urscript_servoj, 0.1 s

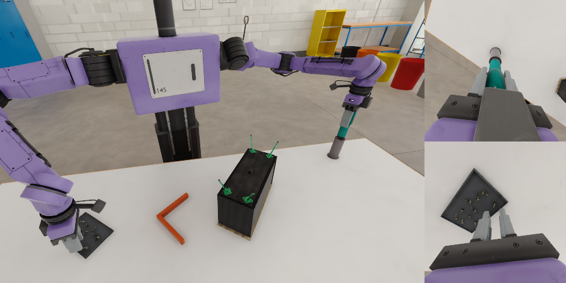R joints 97 75 51 111 -87 -74 145, 414 -392 802, 2 -11 -99, 99 12 0, 22. L joints 135 111 52 93 -65 -118 45, 344 633 939, 0 0 -100, 33 -95 0, 37. Torso joints 774. Base. Camera 824 -102 1334, -79 25 -56, 33 94 -4
servoj([1.6978, 1.3174, 0.8899, 1.9423, -1.5169, -1.2995, 2.5315]) # right
rq_move(195) # right
servoj([2.3563, 1.9355, 0.9134, 1.6184, -1.1265, -2.0609, 0.7887]) # left
rq_move(156) # left
set_torso([0.774])
set_base([0.000, 0.000, 0.0000])

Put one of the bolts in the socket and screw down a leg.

servoj([1.6959, 1.3075, 0.8881, 1.9374, -1.5149, -1.3048, 2.5384]) # right
rq_move(214) # right
rq_move(254) # left
set_base([0.000, 0.000, -0.0003])
